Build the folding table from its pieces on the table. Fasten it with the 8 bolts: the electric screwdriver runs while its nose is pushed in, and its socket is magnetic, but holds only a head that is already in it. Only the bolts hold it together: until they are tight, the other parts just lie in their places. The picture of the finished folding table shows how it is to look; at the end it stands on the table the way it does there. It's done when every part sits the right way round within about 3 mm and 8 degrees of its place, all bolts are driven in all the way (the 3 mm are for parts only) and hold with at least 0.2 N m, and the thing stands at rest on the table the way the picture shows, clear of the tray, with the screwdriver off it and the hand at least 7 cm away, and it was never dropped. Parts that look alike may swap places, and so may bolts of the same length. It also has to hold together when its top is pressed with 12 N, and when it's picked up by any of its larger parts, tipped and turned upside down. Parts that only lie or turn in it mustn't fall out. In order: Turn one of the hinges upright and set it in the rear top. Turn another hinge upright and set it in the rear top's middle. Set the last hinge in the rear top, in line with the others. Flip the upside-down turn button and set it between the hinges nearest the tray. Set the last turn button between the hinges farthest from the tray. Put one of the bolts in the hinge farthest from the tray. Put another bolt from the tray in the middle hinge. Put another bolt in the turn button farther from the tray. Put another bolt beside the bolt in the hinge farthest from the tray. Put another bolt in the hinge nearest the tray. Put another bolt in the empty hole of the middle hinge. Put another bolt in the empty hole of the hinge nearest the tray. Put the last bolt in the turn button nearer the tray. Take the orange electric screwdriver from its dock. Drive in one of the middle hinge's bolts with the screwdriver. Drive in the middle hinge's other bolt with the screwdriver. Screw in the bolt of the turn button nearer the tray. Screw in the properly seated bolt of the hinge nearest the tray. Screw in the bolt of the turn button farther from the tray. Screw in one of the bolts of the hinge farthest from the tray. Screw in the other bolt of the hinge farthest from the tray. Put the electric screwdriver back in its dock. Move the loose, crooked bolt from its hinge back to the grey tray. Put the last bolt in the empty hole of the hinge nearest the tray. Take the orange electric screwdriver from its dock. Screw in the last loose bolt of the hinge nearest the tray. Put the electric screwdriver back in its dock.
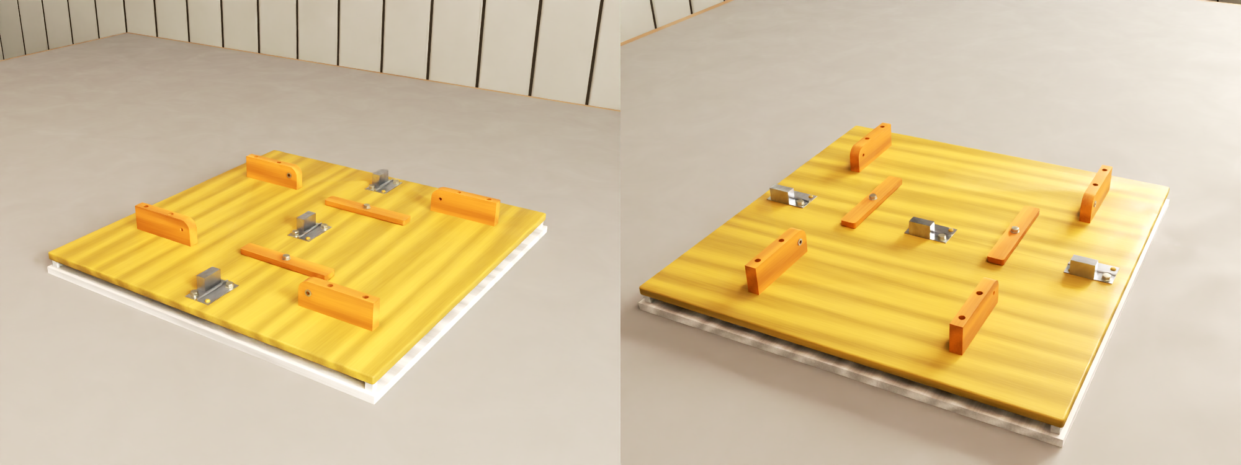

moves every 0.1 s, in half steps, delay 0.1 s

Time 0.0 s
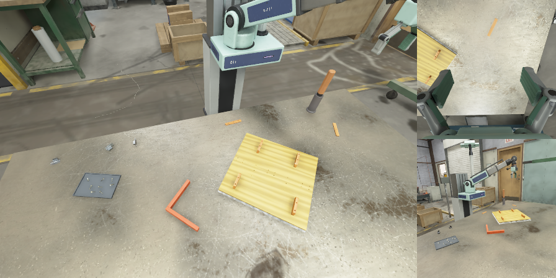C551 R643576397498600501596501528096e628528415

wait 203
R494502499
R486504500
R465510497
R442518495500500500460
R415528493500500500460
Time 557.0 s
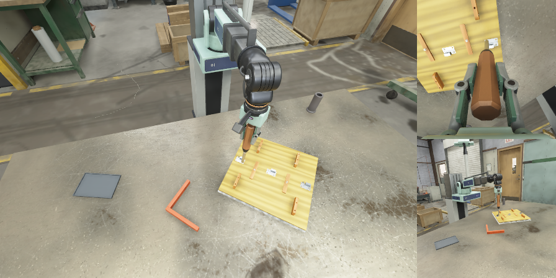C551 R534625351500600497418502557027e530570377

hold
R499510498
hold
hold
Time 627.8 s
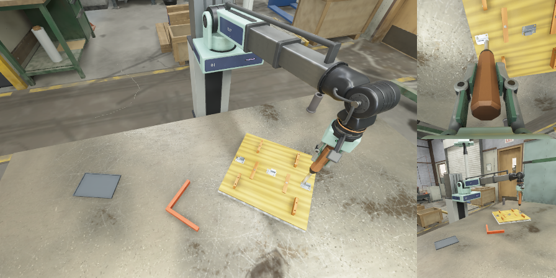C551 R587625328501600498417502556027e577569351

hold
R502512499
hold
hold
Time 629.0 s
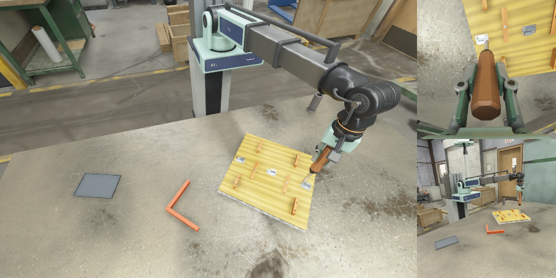C551 R587625328501600498417501556027e577569351

hold
hold
hold
hold
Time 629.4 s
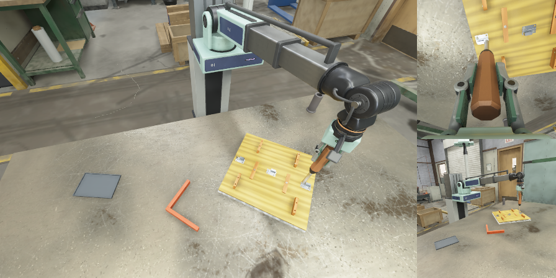C551 R587625328501600498417501556027e577569351

hold
hold
hold
hold
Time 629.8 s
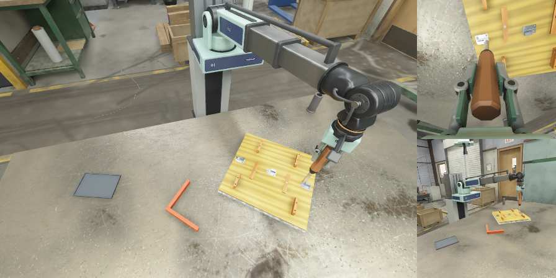C551 R587625328501600498417501556027e577569351

R501514497
hold
hold
R500512500
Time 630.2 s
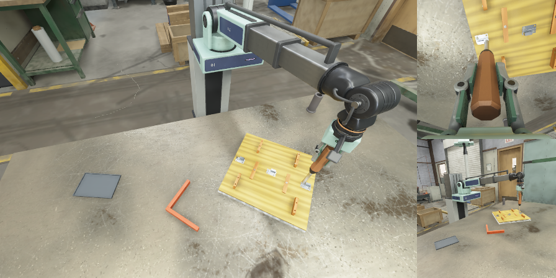C551 R587625328501600498417501556027e577569351

hold
hold
hold
hold
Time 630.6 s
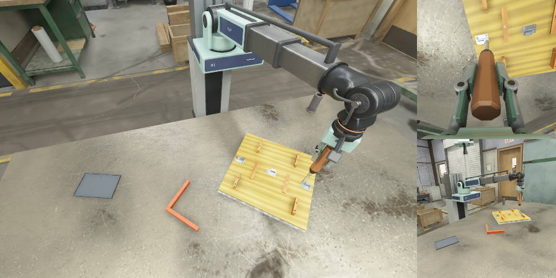C551 R587625328501600498417502556027e577569351

R501514497
hold
R501512497
hold
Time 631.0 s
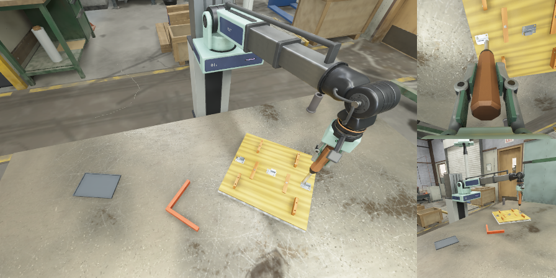C551 R587625328500600498417501556027e577569351

hold
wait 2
R499514498
hold
hold
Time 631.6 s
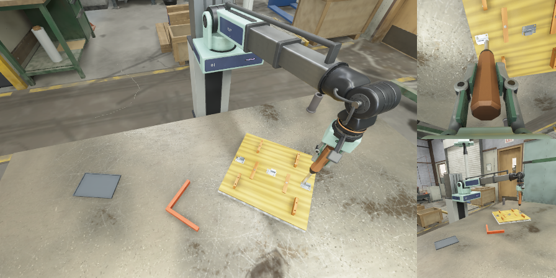C551 R587625328501600498417501556027e577569351

hold
hold
hold
hold
hold
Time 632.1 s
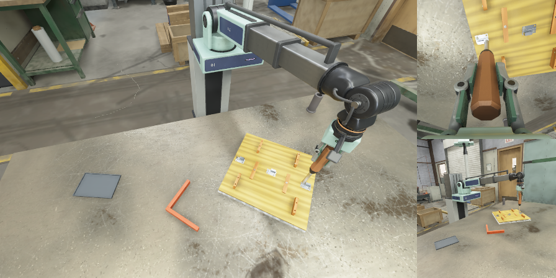C551 R587625328501600498417501556027e577569351

R502510499
R502504499
R502498499
R499496498
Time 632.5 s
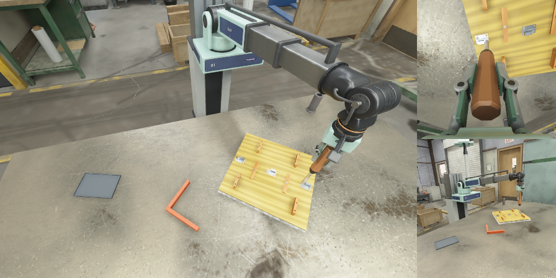C551 R587624328500600498417501556027e577569351

R499496498
R499496498
R500494500
R500490500
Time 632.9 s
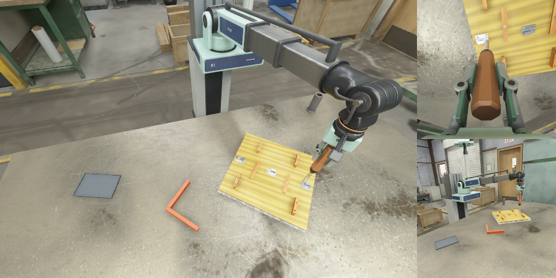C551 R587624328500600498417501556027e577568351

R500488500
hold
R500494500
hold
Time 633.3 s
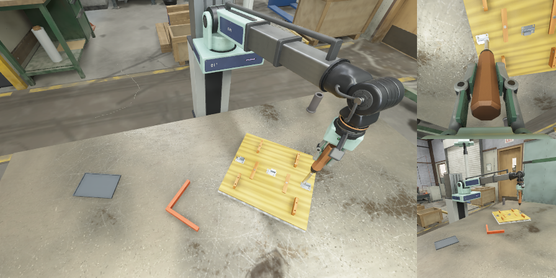C551 R587622328500600498417502556027e577567351

hold
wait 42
R500494500
R502490499
R506486491
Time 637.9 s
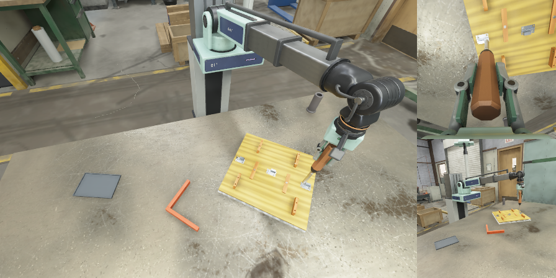C551 R587622328500600498417502556027e577567351

R512484485
R516486477
R517490475
R515500476
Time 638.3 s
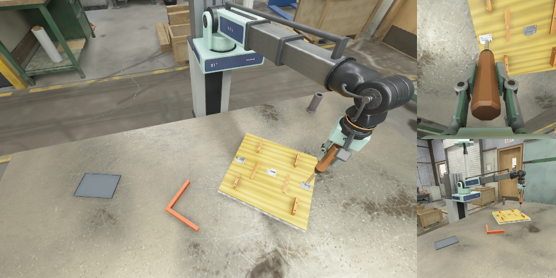C551 R589620325500600498417502556027e579565348

R512508482
R510510489
R506508494
hold
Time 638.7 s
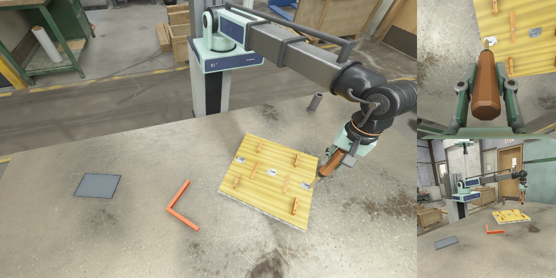C551 R591621322500600498417501556027e580566346

R500500500
hold
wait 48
R500502500
R500508500
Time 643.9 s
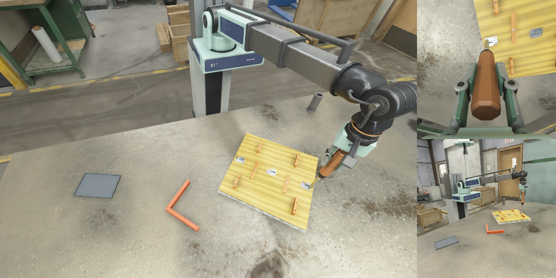C551 R591622322500600498417502556027e580566346

R500510500
R500512500
R497510499
R496508500
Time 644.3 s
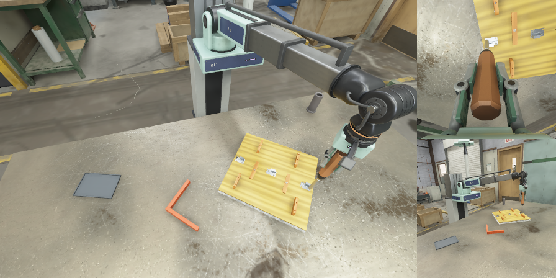C551 R591624322500600498417502556027e580568346

hold
R498506504
R500506504
R502504503
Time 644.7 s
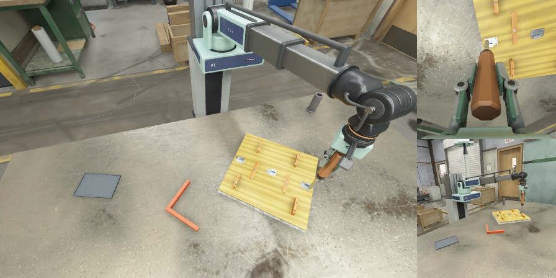C551 R590624322501600498417502556027e580569346

R506502501
hold
R506502498
R506502498
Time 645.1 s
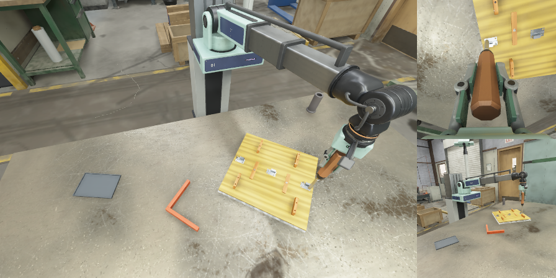C551 R591624322500600497417501556027e581568346

R502502496
R500502496
R497500495
R498498497
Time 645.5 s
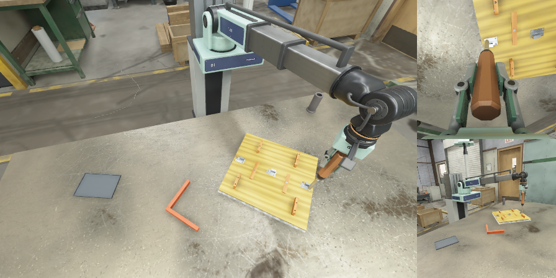C551 R591624322500600498417501556027e581569346

hold
hold
R500500500
R500502500
